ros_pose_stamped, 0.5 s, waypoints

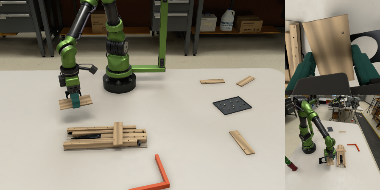R 288 -163 108, 0 -1 -100, -95 -32 0, 64. Camera 1177 86 723, -83 2 -56, 3 100 0
pose: {position: {x: 0.2883, y: -0.1634, z: 0.1082}, orientation: {x: 0.812, y: -0.584, z: 0.002, w: 0.002}}
gripper: {position: 0.0644}

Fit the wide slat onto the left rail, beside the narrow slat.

pose: {position: {x: 0.3298, y: -0.1082, z: 0.1020}, orientation: {x: 0.952, y: -0.305, z: -0.001, w: -0.001}}
gripper: {position: 0.0564}
